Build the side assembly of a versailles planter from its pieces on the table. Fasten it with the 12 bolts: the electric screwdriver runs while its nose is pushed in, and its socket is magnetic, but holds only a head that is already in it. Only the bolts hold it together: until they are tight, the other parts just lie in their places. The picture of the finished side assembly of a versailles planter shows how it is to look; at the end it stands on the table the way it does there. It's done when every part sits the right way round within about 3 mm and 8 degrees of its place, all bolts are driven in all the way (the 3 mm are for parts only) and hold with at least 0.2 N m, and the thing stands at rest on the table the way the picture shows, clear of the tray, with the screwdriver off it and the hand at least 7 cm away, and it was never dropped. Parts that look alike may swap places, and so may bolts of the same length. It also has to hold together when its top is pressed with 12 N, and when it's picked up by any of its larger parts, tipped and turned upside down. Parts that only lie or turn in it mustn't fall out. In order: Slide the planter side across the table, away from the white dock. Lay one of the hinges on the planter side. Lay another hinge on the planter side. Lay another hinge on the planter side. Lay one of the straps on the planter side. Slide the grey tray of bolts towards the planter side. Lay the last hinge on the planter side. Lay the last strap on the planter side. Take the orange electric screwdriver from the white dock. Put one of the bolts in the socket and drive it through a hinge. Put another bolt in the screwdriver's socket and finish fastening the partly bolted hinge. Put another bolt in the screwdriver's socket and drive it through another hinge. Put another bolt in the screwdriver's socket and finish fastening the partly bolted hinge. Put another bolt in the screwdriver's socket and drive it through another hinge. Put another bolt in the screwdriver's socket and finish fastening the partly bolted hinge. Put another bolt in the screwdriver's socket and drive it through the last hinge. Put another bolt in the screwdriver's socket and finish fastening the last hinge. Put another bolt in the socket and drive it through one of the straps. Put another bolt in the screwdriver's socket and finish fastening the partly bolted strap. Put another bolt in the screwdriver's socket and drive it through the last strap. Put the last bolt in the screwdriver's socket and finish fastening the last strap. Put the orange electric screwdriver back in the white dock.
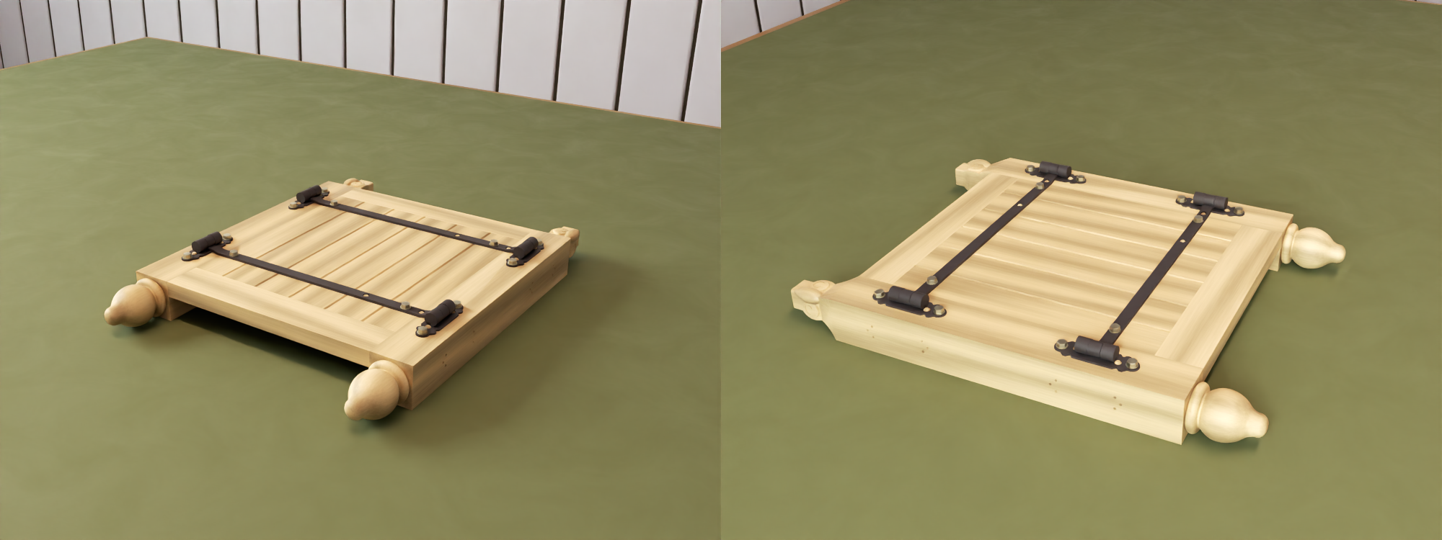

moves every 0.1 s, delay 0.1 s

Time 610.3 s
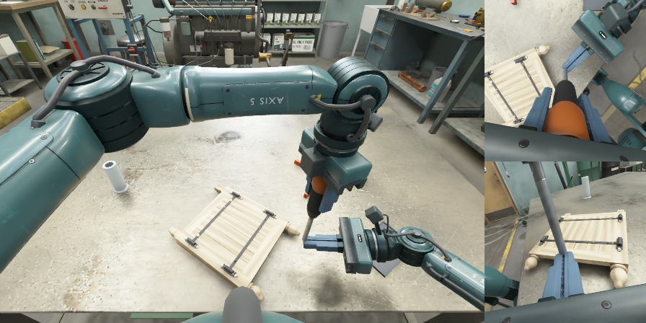C541 R534622319405525518519500598001e616587242 L533582318502600500532500405037e458530310 E500541

hold
R500500500500500500514
R500500500500500500508
hold
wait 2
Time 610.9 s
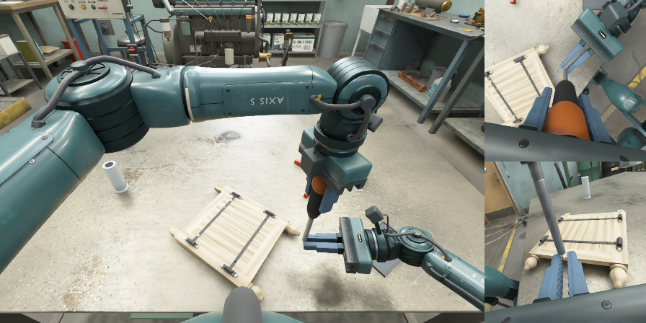C541 R534622319405525518519500598009e616587242 L533583318502600499532499405037e458530310 E500541

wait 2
L500496500
L500493500
L500490500
L500491500
L500494500
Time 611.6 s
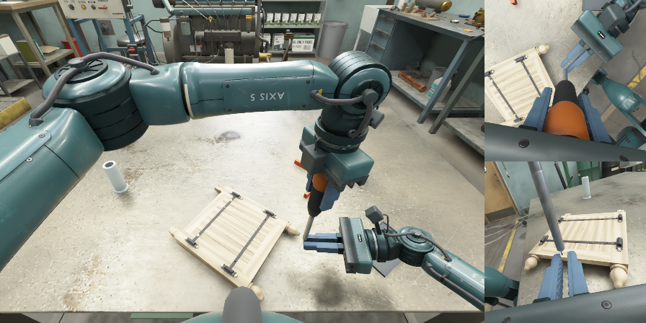C541 R534622319405525518519500598009e616587242 L533580318502600500532499405037e458529310 E500541

hold
hold
hold
hold
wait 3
